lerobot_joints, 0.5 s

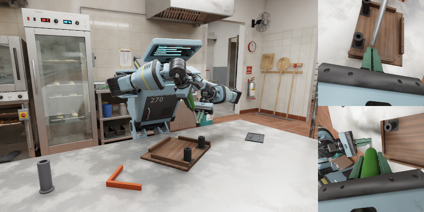R joints 123 29 -76 73 126 -93 15, 548 -91 256, -32 55 -77, 45 -63 -64, 34. L joints 98 38 -74 122 58 -57 -156, 490 9 129, 36 -63 -69, -87 -50 0, 3. Torso joints 352. Base. Camera 1323 -665 421, -87 45 -19, 46 89 -1
{"right_j1.pos": 122.7, "right_j2.pos": 29.4, "right_j3.pos": -76.2, "right_j4.pos": 73.1, "right_j5.pos": 125.6, "right_j6.pos": -92.5, "right_j7.pos": 15.3, "right_grip.pos": 31, "left_j1.pos": 97.9, "left_j2.pos": 38.1, "left_j3.pos": -73.7, "left_j4.pos": 122.2, "left_j5.pos": 58.4, "left_j6.pos": -57.0, "left_j7.pos": -156.4, "left_grip.pos": 2, "t1.pos": 352.4, "forward.pos": 0.0, "left.pos": 0.0, "turn_left.pos": 0.0}

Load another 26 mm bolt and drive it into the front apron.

{"right_j1.pos": 122.7, "right_j2.pos": 29.5, "right_j3.pos": -76.1, "right_j4.pos": 73.1, "right_j5.pos": 125.7, "right_j6.pos": -92.6, "right_j7.pos": 15.3, "right_grip.pos": 21, "left_j1.pos": 98.4, "left_j2.pos": 37.6, "left_j3.pos": -73.5, "left_j4.pos": 121.8, "left_j5.pos": 58.9, "left_j6.pos": -57.4, "left_j7.pos": -156.3, "left_grip.pos": 5, "t1.pos": 352.4, "forward.pos": -0.1, "left.pos": 0.1, "turn_left.pos": 0.0}
